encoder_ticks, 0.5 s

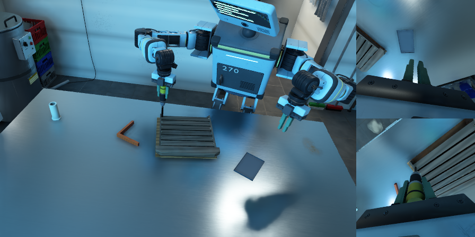R joints 122 64 -86 115 94 -96 51, 456 -318 186, 0 0 -100, 0 100 0, 32. L joints 122 45 -73 93 90 -101 18, 562 259 267, 12 -7 -99, 50 87 0, 11. Torso joints 380. Base. Camera 1493 109 937, -74 -24 -63, -36 93 7
3433,2775,1073,3357,3116,960,2631,32,3433,2565,1218,3105,3076,894,2248,11,380,0,0,2048

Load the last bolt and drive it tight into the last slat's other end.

3434,2775,1073,3356,3117,959,2631,15,3433,2565,1218,3105,3076,894,2248,11,380,0,0,2048
